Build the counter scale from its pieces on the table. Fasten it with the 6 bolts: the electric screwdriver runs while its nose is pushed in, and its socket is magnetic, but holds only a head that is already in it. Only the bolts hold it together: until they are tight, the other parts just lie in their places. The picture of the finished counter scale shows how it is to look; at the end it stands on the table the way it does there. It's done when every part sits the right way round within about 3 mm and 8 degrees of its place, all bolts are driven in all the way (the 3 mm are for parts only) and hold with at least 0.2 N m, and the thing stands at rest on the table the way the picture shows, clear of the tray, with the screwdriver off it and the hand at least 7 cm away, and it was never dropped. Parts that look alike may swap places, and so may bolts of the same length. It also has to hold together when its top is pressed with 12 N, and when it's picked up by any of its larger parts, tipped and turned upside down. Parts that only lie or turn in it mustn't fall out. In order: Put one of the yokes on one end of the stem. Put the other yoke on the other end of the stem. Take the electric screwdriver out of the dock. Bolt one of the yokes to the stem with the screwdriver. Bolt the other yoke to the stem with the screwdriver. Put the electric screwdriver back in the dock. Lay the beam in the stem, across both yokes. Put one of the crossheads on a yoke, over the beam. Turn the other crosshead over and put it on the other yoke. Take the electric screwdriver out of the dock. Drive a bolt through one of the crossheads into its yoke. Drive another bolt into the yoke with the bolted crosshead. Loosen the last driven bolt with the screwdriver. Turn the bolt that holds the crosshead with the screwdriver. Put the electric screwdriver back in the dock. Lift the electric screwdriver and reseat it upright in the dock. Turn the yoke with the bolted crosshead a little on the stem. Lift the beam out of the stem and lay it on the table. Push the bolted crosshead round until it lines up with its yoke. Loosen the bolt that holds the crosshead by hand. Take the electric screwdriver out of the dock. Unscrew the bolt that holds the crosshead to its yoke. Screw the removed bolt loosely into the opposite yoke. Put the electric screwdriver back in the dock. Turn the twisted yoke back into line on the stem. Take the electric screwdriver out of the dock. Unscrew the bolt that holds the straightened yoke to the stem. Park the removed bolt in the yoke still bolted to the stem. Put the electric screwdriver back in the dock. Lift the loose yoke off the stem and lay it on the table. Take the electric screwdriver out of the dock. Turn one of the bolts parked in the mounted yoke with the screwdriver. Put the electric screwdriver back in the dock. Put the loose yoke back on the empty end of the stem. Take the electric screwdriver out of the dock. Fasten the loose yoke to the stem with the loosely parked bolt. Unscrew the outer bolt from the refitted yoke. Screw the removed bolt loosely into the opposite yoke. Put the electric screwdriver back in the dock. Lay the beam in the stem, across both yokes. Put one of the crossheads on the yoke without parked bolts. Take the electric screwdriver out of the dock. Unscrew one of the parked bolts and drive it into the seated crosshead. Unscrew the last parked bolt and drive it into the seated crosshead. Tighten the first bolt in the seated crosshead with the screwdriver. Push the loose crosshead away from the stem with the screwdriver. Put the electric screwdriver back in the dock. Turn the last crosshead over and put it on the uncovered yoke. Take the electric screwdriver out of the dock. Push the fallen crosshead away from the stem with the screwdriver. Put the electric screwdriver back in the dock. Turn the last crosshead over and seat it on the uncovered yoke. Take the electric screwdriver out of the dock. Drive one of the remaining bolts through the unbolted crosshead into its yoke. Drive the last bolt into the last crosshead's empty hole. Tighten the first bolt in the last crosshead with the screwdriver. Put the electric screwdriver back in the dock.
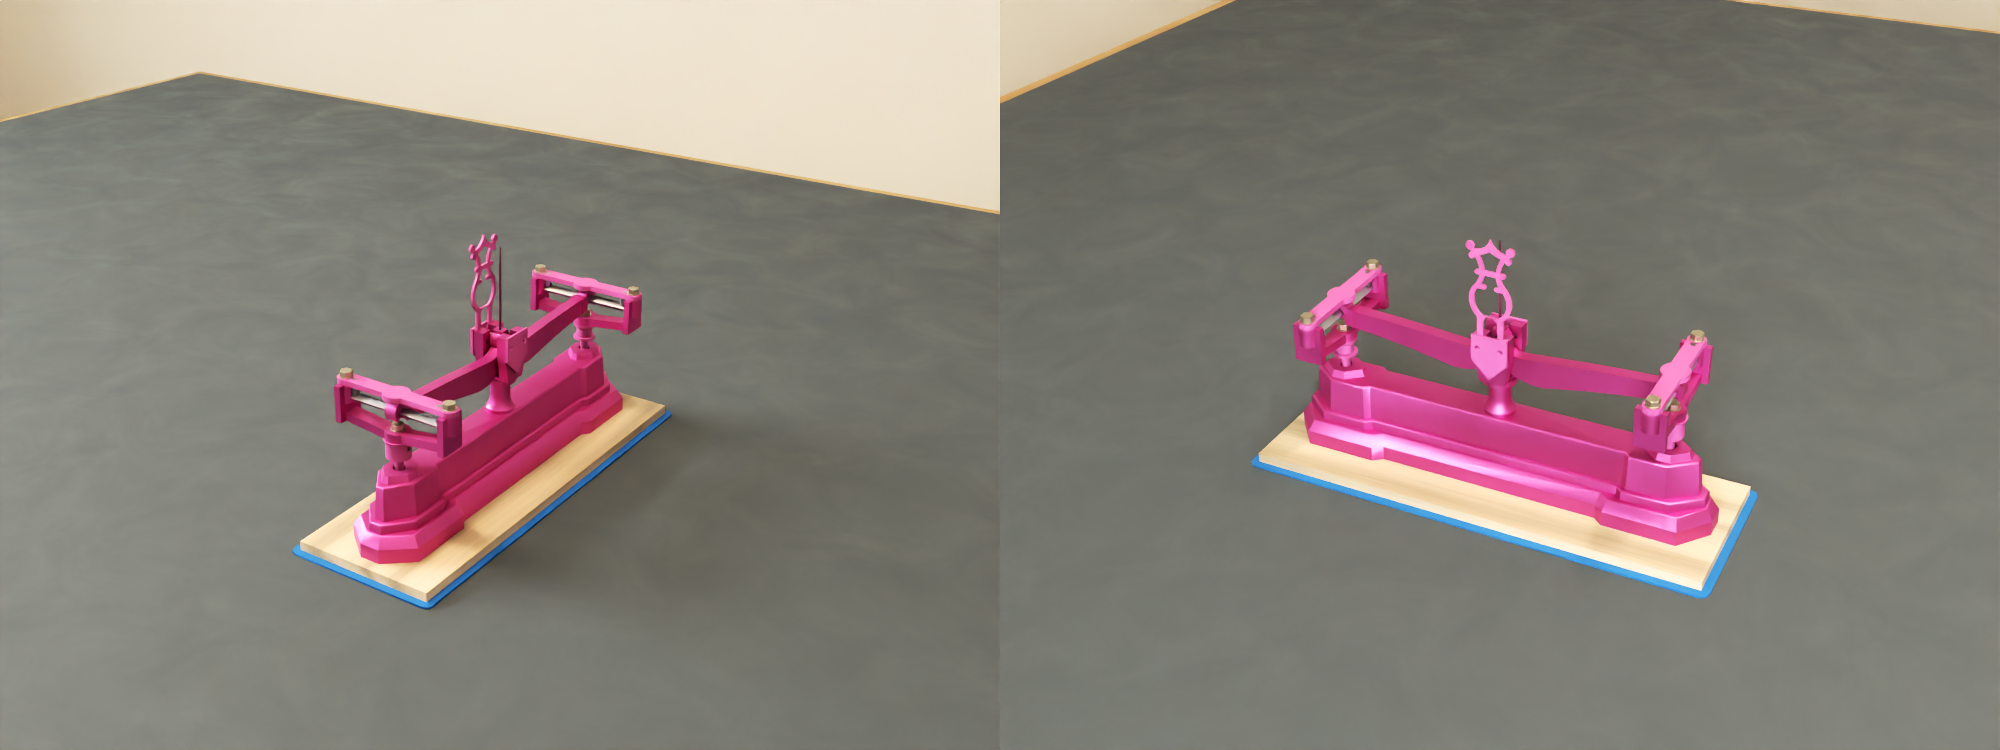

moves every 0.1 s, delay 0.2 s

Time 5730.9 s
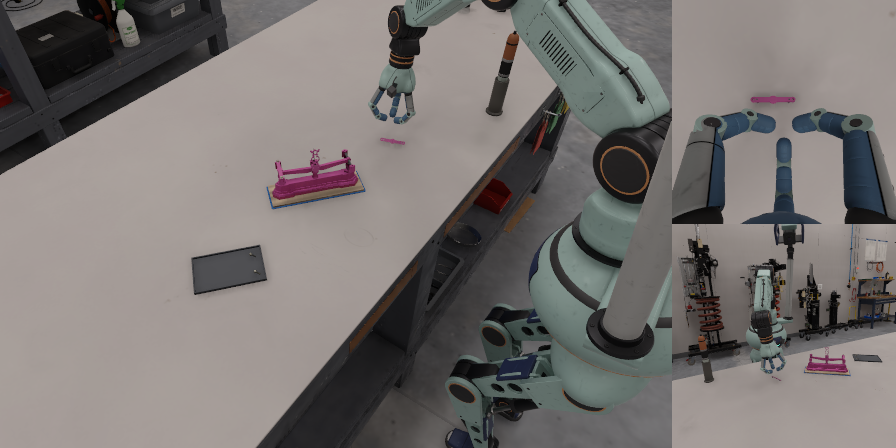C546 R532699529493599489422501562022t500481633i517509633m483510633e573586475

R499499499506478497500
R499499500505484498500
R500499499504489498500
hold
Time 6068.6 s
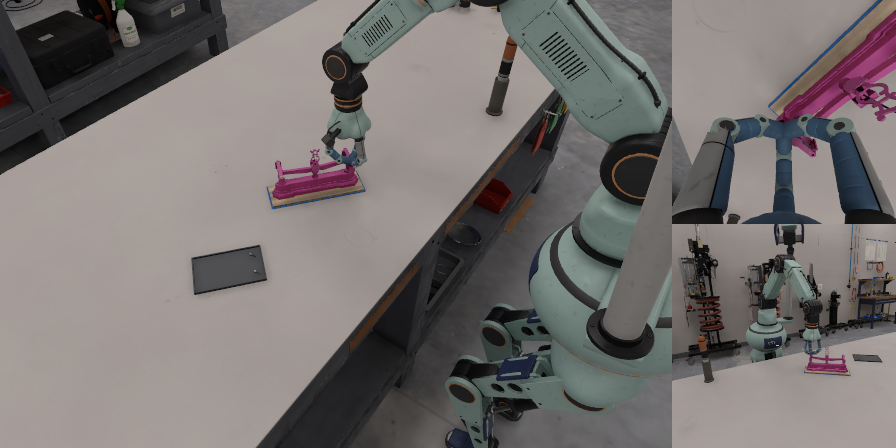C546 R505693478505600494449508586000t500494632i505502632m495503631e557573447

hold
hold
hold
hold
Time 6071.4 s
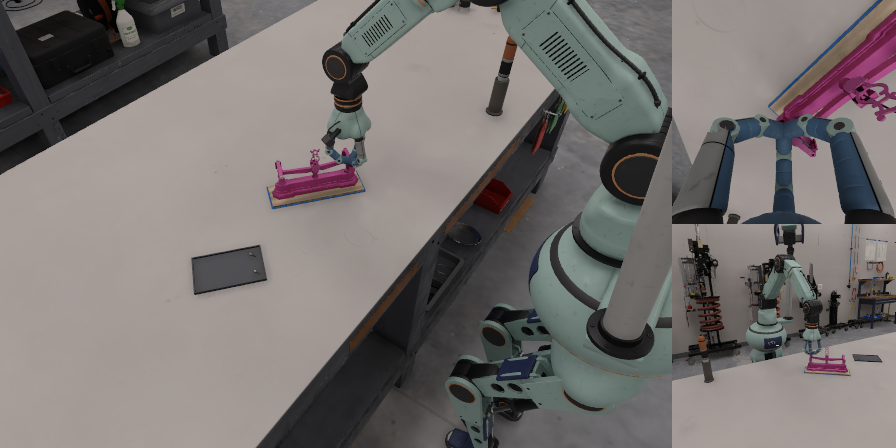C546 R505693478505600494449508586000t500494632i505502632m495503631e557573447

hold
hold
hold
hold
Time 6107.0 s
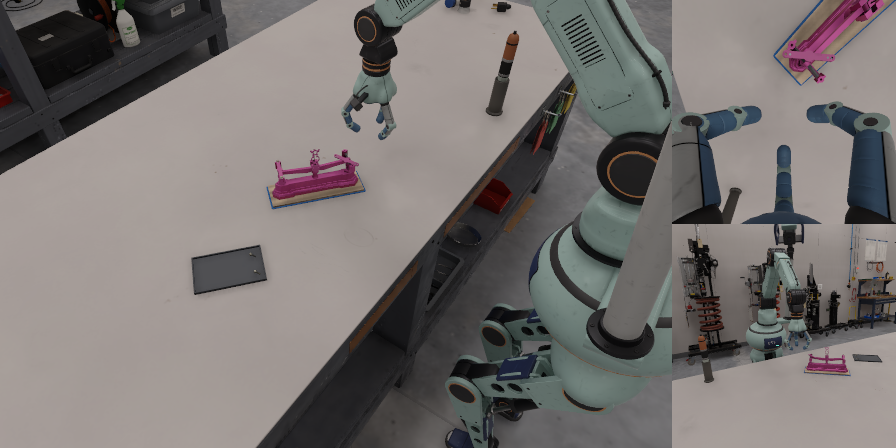C546 R518680493500600499447501585053t500465639i530517639m470517639e569563449

R480499492501490500500t500515491i481489481m519489481
R479499491500490500500t500508492i492496491m508495491
R481499491500491501500t500502497i501501500m499500500
R485499493500492501500t500491505i512509509m488508509
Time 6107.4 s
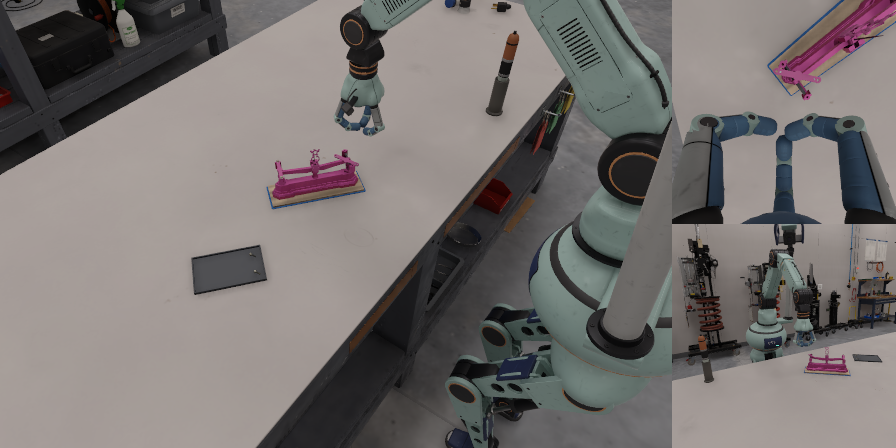C546 R509680489501600500435500576004t500486627i508502623m492504623e565566447

R490499495500494500500
R493499497
R497500499500499500500m496502502
Ri501501501
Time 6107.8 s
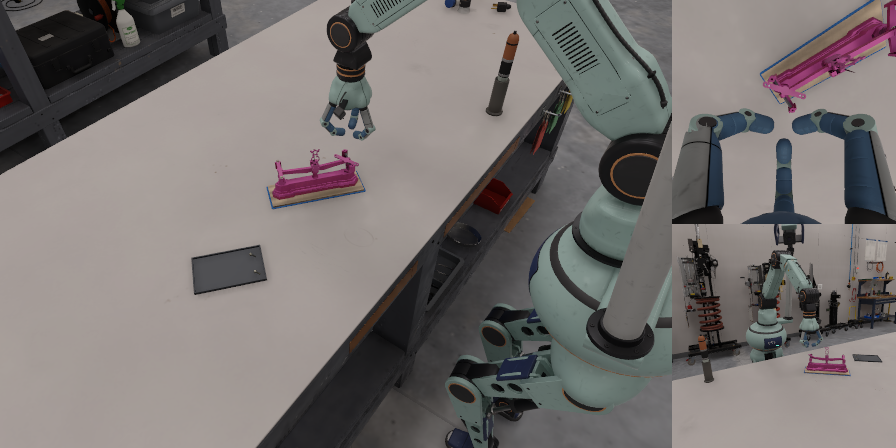C546 R504679487500600500428500570027t500478632i519510632m482511632e563567446

hold
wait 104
R499499500500499500500t500501500i499499500m501500500
R498498498500496500500t500503499i496498498m504498498
R497498495500491500500t500506498i493496496m507496496
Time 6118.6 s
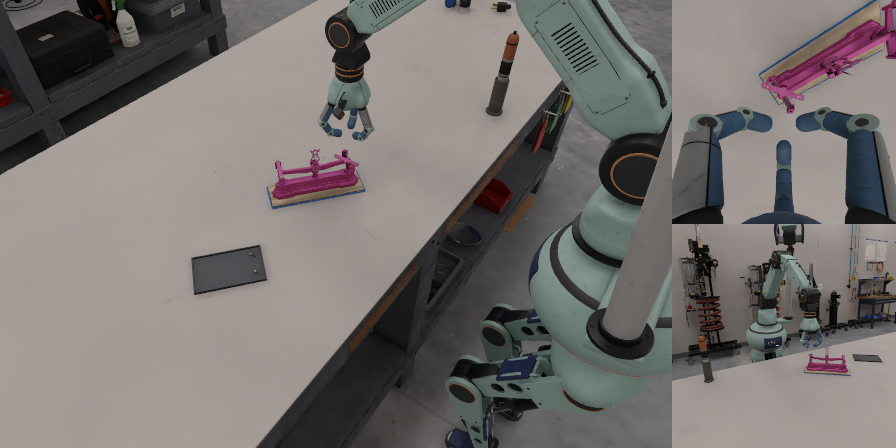C546 R504679487500600500428500570029t500477632i520511633m480511632e562567446

R495496492500484500500t500510495i487493492m512493492
R493493489500478500500t500510495i488493492m512493492
R491491486500473500500t500511494i487492491m513492491
R490489485500469500500t500507498i492495497m508495497
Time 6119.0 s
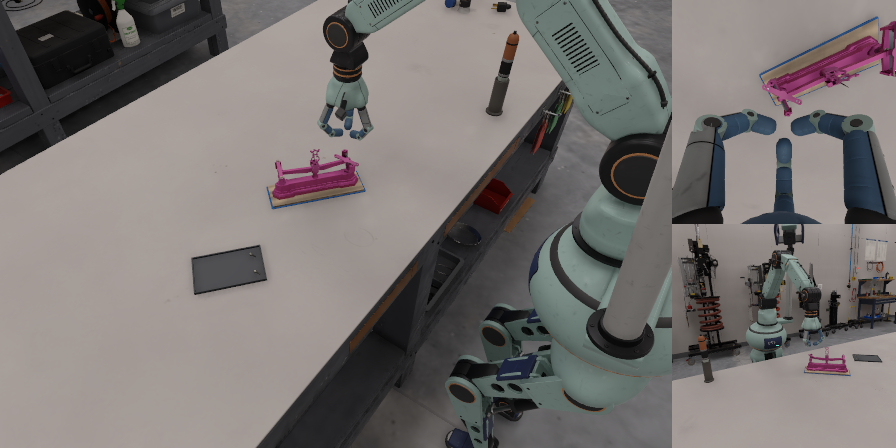C546 R502678485500600500419500559014t500484630i513507628m487507628e562566445

R489489484500468500500t500493506i508506508m492505508
R489491485500468500500t500492506
R489492485500468500500
R489492485500468500500
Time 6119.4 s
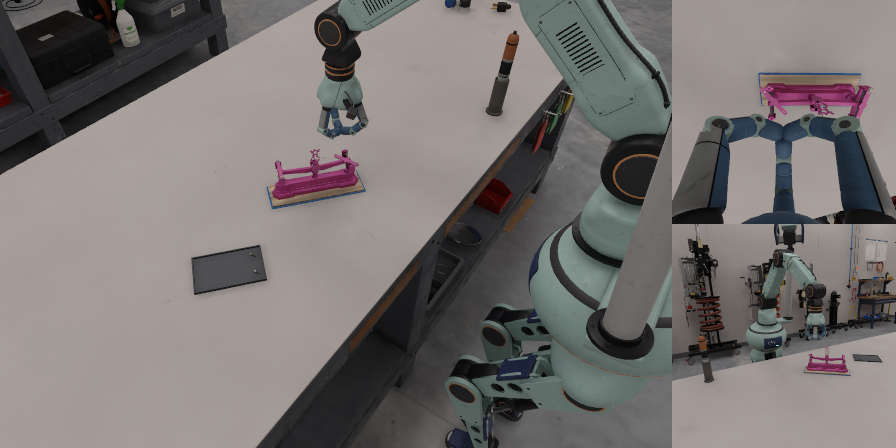C546 R498674479500600500402500518001t500490628i507503628m493504627e562565441

R489492484500468500500
R489492485500468500500
R489493485500467500500
R490494485500467500500
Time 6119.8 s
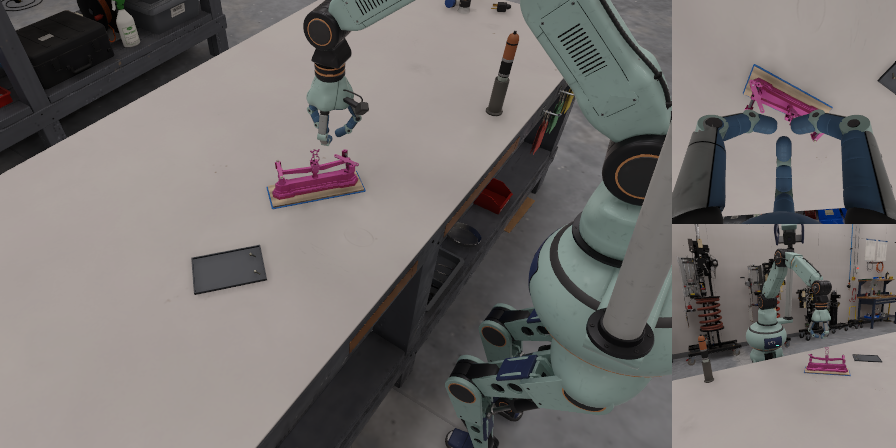C546 R493670471500600500407500463018t500483633i515509633m486508632e561564437

R490495485500468500500
R490495485500468500500
R490495485500468500500
R489496484500468500500
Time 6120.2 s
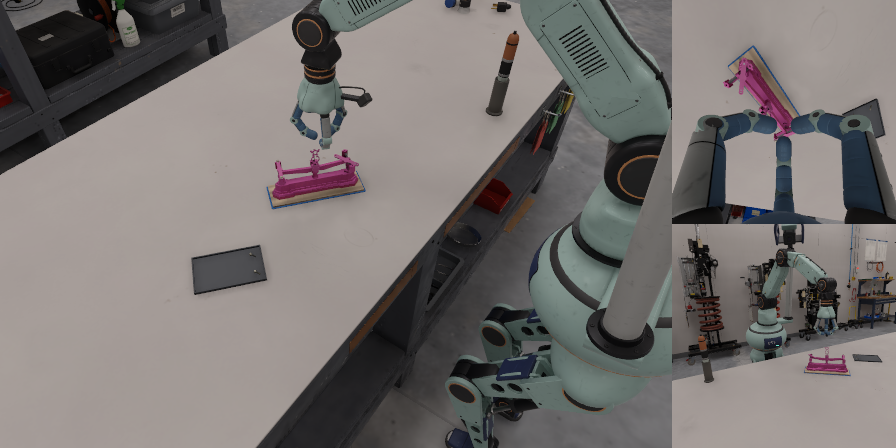C546 R488667464499600500436500423018t500483633i515509633m486508632e560563434

R489497484500468500500
R490497484500468500500
R490498484500468500500
R490498484500468500500
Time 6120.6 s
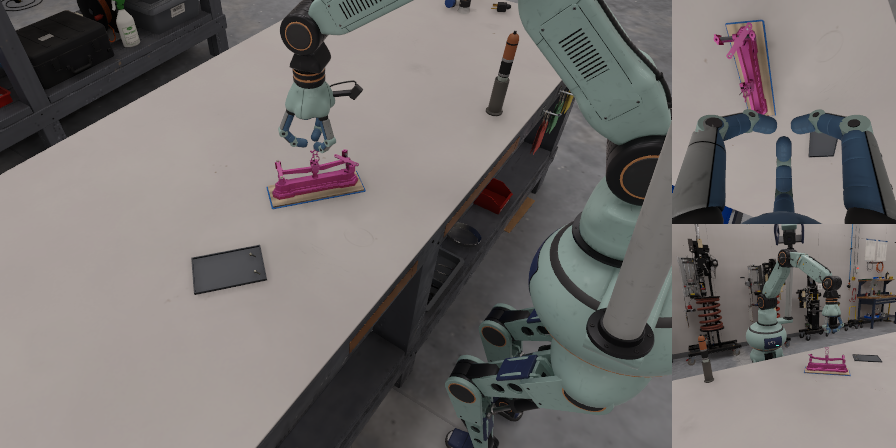C546 R484665457499600500481500402018t500483633i515509633m486508632e558564431

R490498484500468500500
R489499484500467500500
R489500485500468500500
R489499485500469500500
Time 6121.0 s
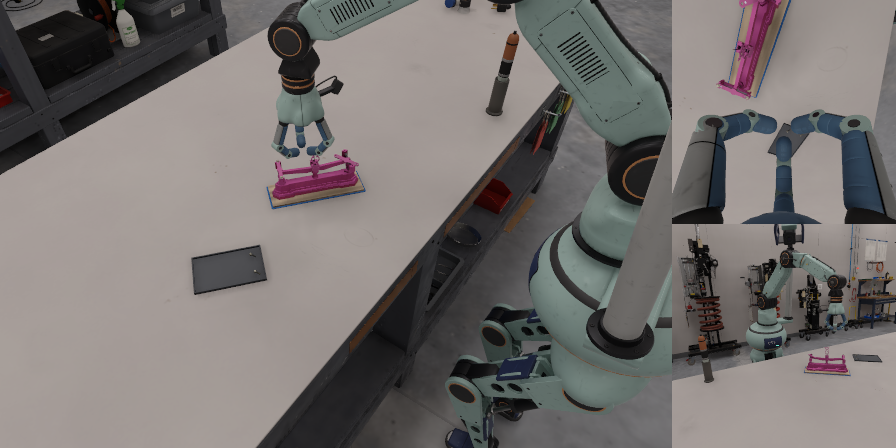C546 R479665450500600500530500405018t500483633i515509633m486508632e555565429

R491499487500472500500
R493499489500477500500
R495500492500483500500
R496500495500490500500
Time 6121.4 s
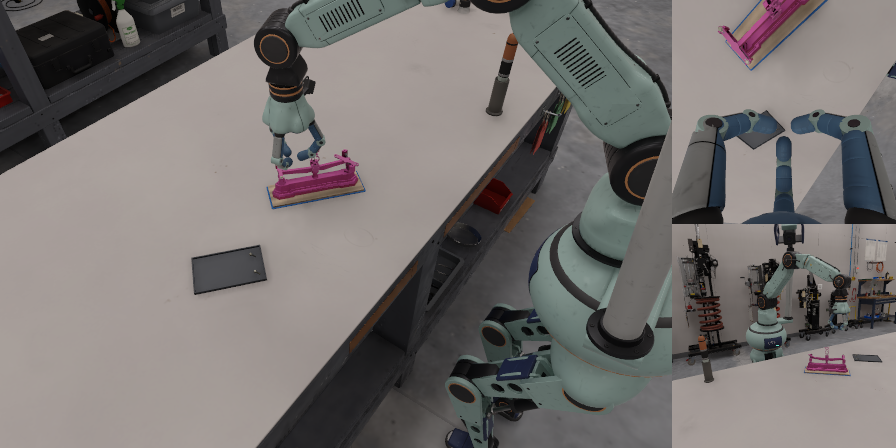C546 R475664444500600500569500427018t500483633i515509633m486508632e553567426

R498499498500495500500
hold
R500500500
hold
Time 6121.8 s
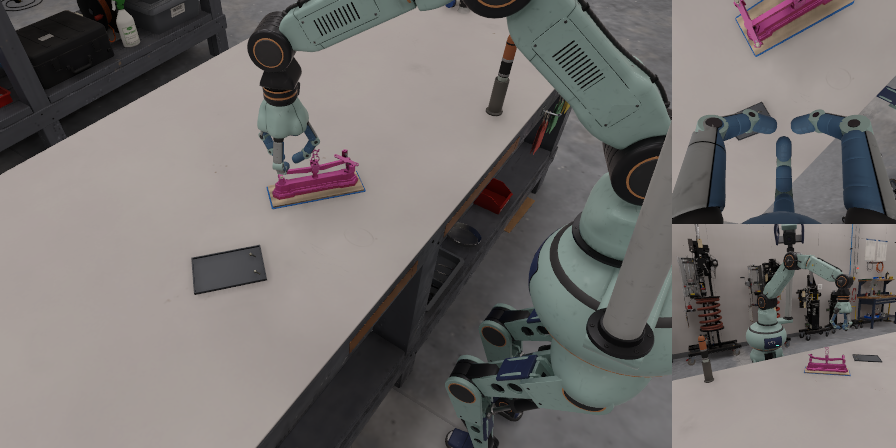C546 R474664442500600500578500438018t500483633i515509633m486508632e552567426

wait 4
B500498500
B500493500
B500487500
B500481500
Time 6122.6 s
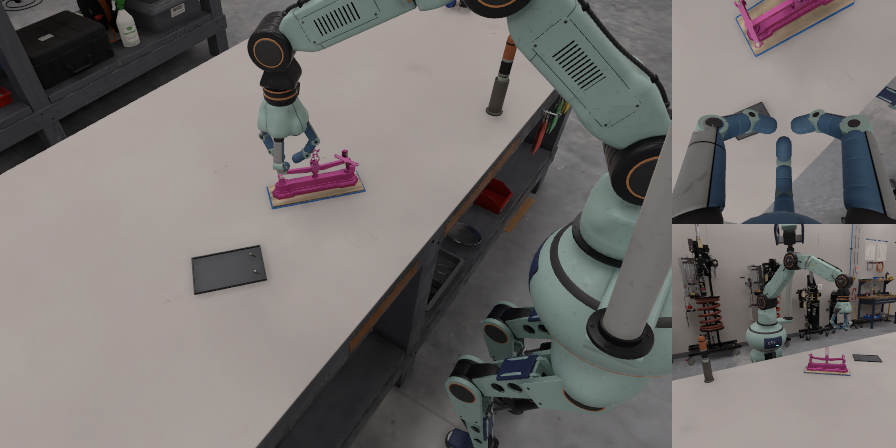C546 R474664442500600500578500437018t500483633i515509633m486508632e552568426

B500476500
B499472499
B499468499
B500466500
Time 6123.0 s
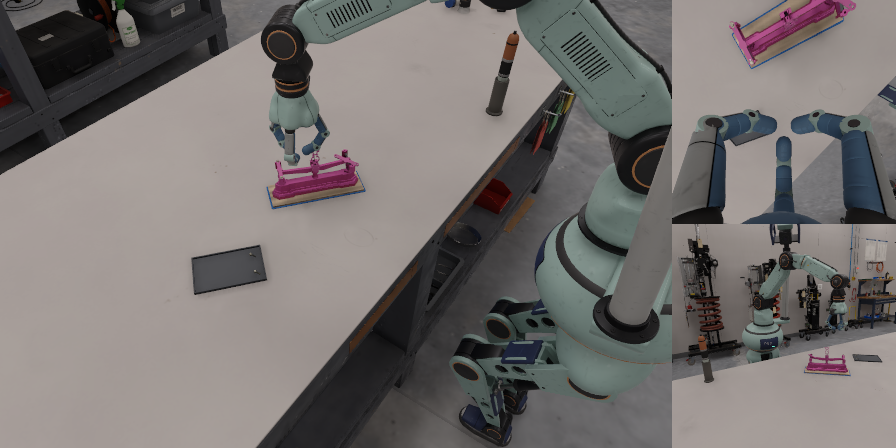C546 R479664450500600500578500437018t500483633i515509633m486508632e557568432

B500466500
B500466500
B499467500
B499469500
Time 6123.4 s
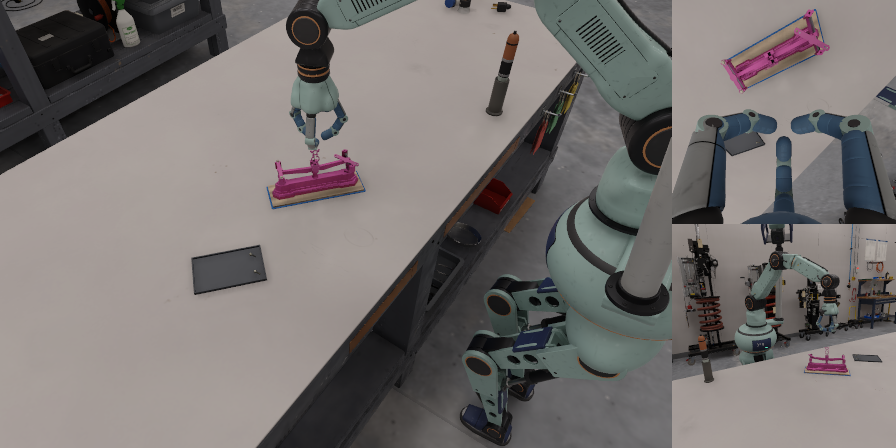C546 R489664464500600500578500437018t500483633i515509633m486508632e568568447

B500472499
B500477499
B500482500
B500487500
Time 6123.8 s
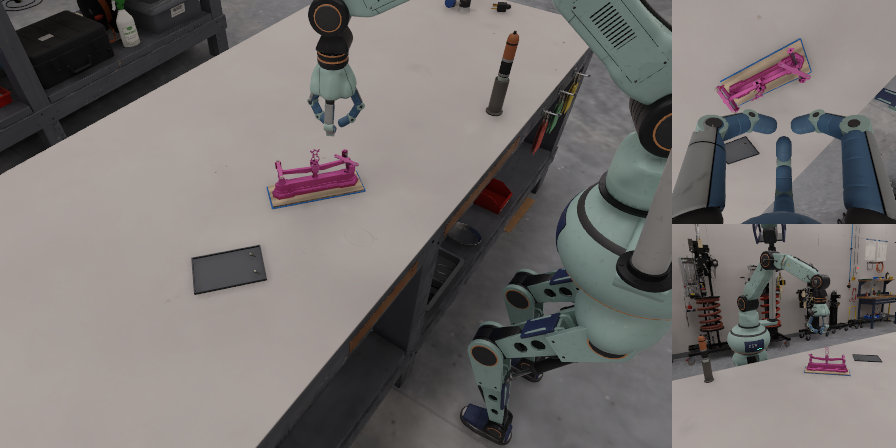C546 R497664474500600500578500437018t500483633i515509633m486508632e575568457

B500494500
hold
hold
hold
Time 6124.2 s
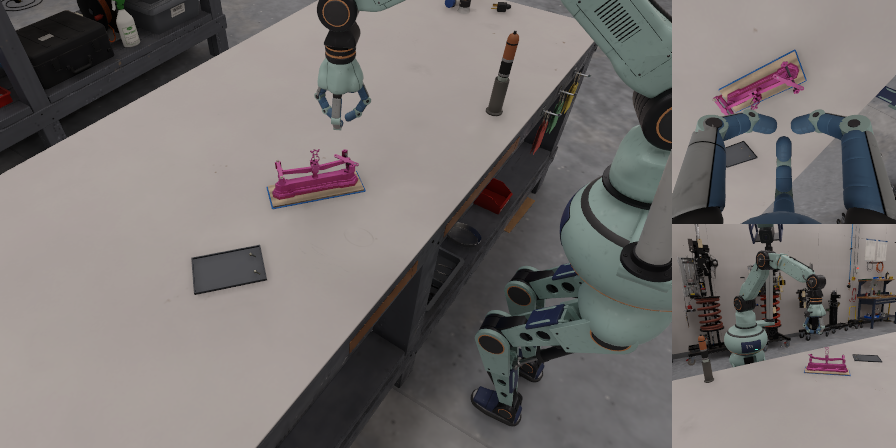C546 R499664477500600500578500437018t500483633i515509633m486508632e577568460

hold
hold
hold
hold
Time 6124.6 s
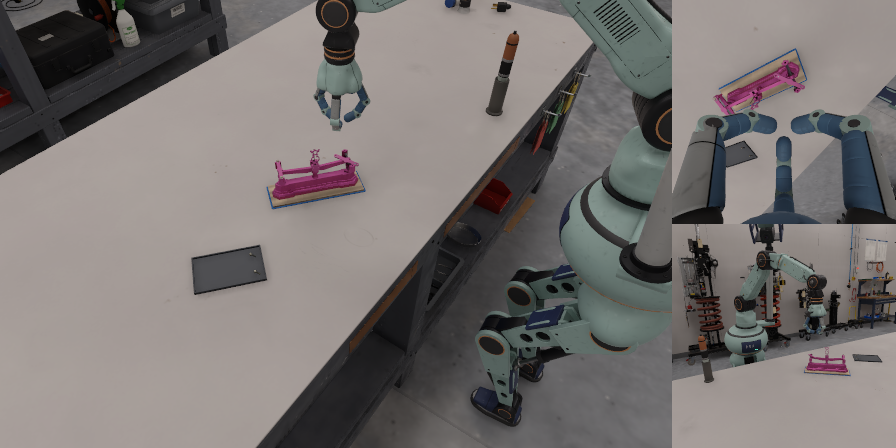C546 R499664476500600500578500437018t500483633i515509633m486508632e577568460

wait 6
R500501500
R500504500
R501509500
R502517501
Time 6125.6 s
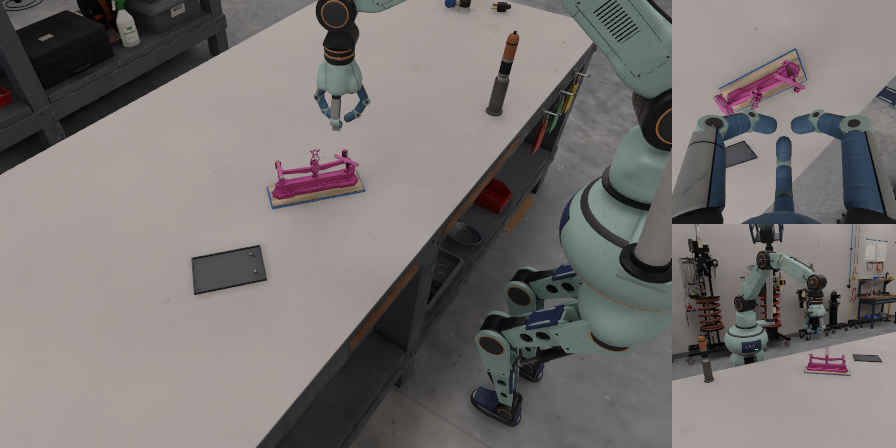C546 R499664476500600500578500437018t500483633i515509633m486508632e577568460

R502523501
R502524500
R502523500
R501518500
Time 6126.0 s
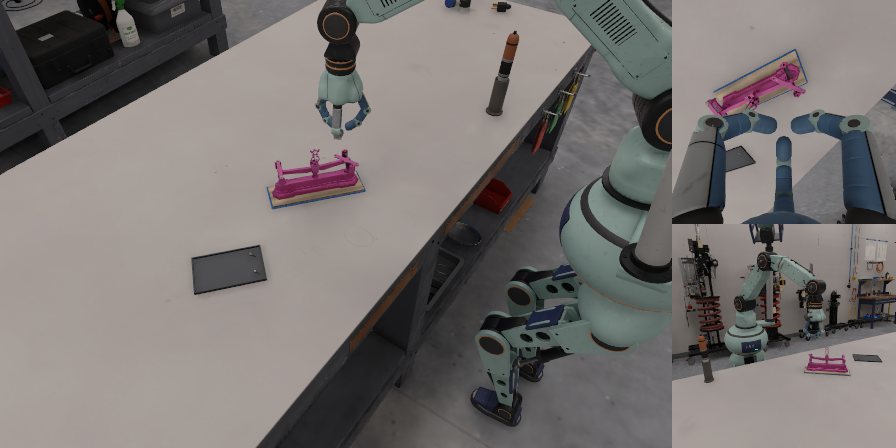C546 R500671477501600500578499437018t500483633i515509633m486508632e576570460

R501511500
R501505501
hold
R500500500
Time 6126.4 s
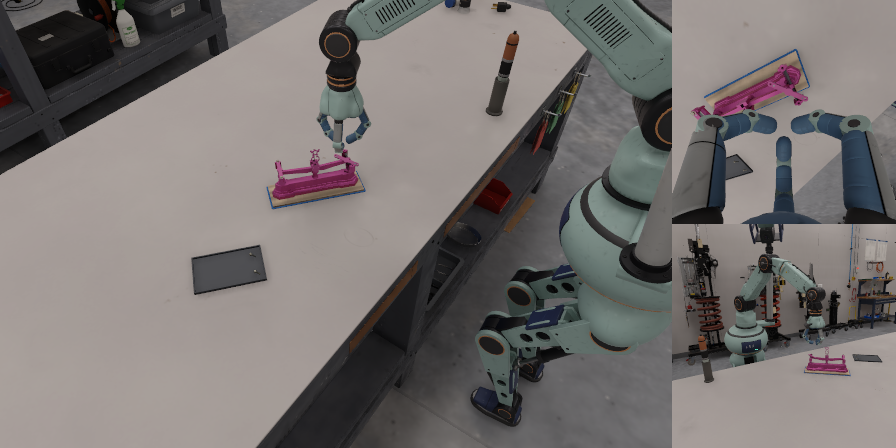C546 R500679477500600500578499437018t500483633i515509633m486508632e574572461

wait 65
R500501501
R499504504
R497508507
R496512510500499500500
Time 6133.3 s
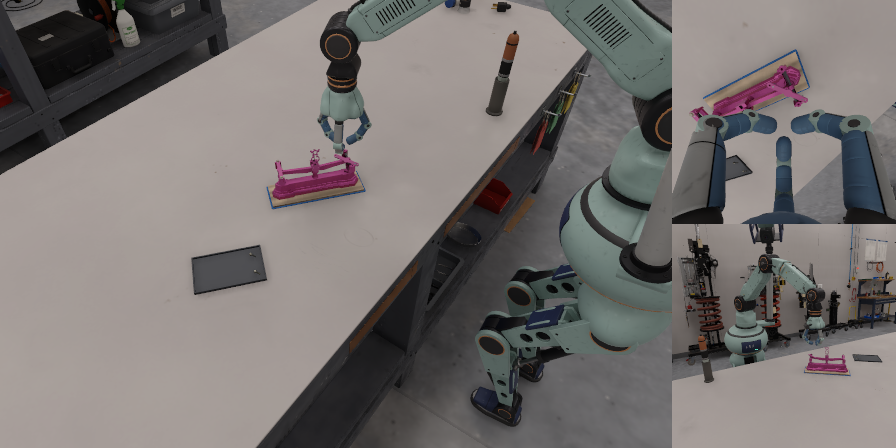C546 R500680477500600500578500437018t500483633i515509633m486508632e573573461

R496515511
R496515511500499501500
R496515511500498501500
R496514510
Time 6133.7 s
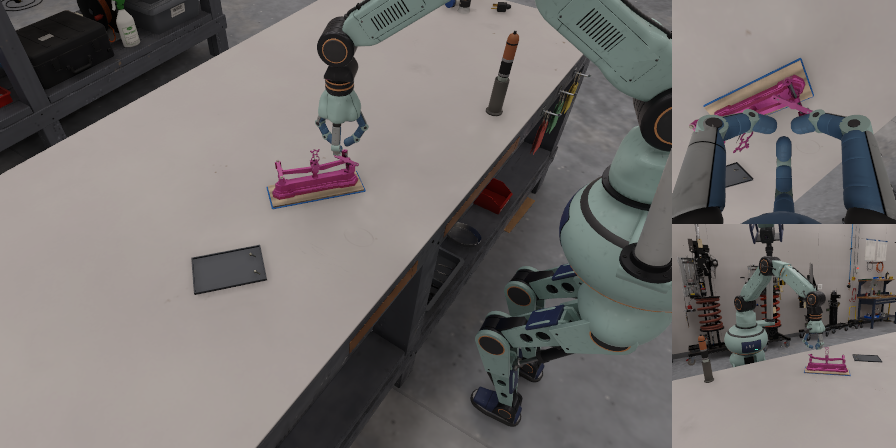C546 R499684481501600500578499438018t500483633i515509633m486508632e571577463

R497512507
R499511503
R500509501
R500507500
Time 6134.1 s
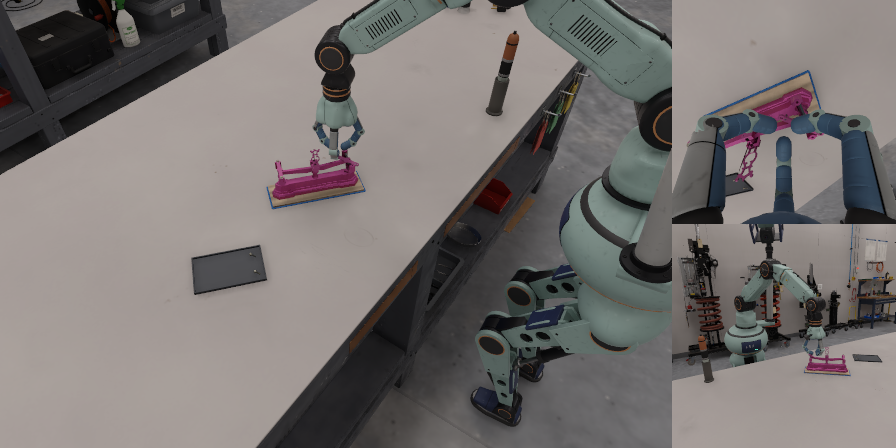C546 R497691485500600499579500439018t500483633i515509633m486508632e568582466

R500505500
R500504500
R500503501
R500502501
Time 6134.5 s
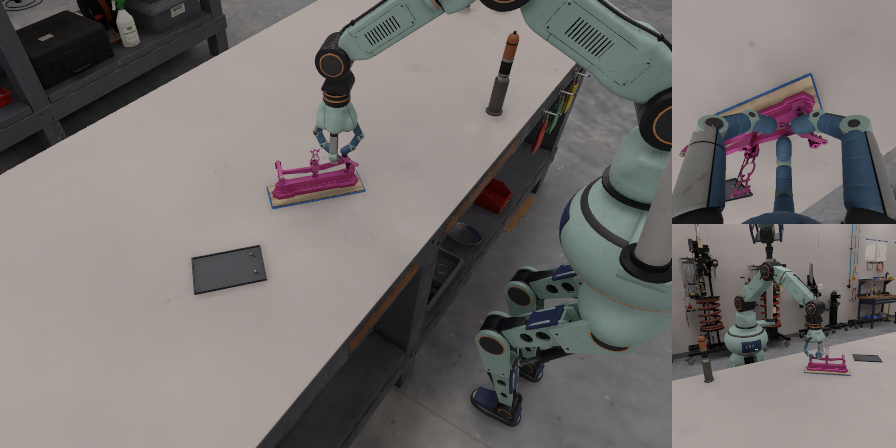C546 R497694485500600500579500439018t500483633i515509633m486508632e568583466

R500502500
hold
R499501500
hold
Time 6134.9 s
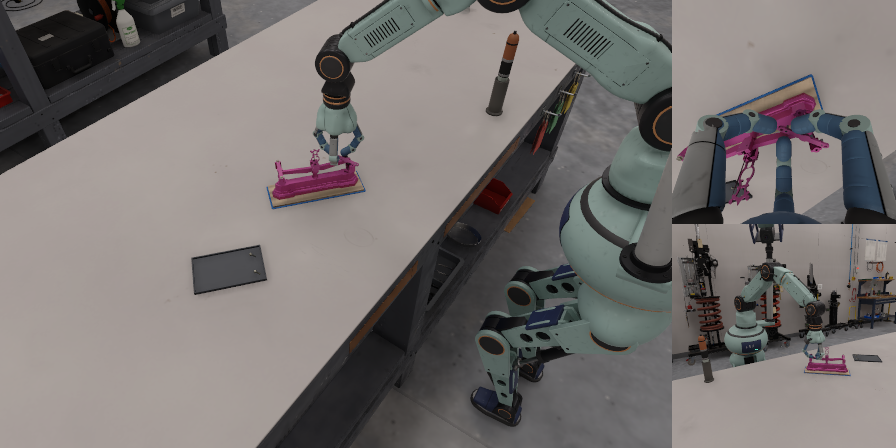C546 R497695485500600500579500439018t500483633i515509633m486508632e567584466

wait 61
Rt500501500
Rt500503499i497498499m503499499
Ri497498498
Rt500503499i496498498m503498499
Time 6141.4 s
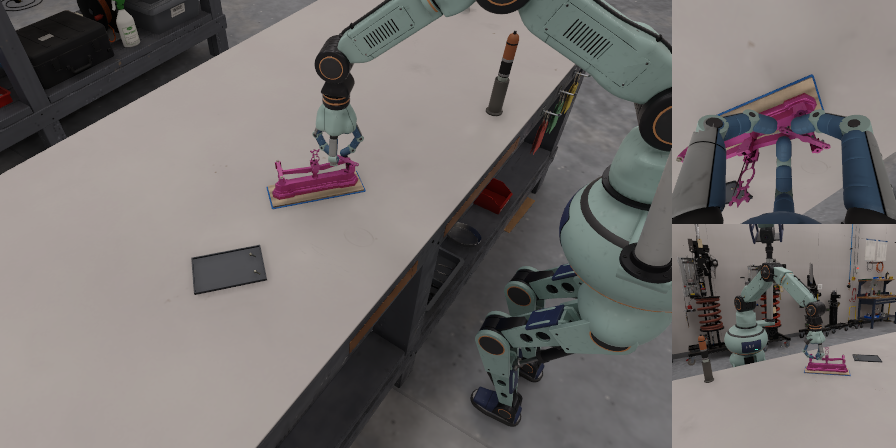C546 R497695485500600500579500439018t500483633i515509633m486508632e567584466

Rt500502499m502498499
Ri498499499m502499499
Rt500501500i499499500
Rt500501500i499499500m501499500
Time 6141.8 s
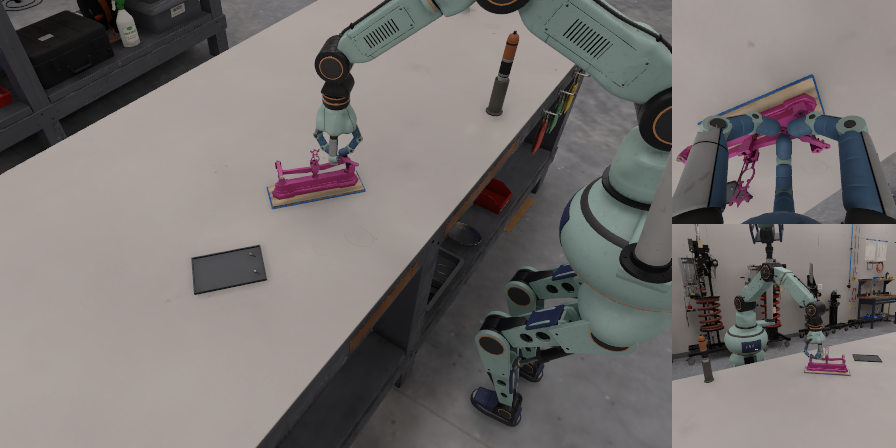C546 R497695485500600500579500439010t500487631i511506631m489506631e567584466

Rt500501500i499499500m501499500
Rt500501500i498499500m502499500
Rt500501500
Rt500502500
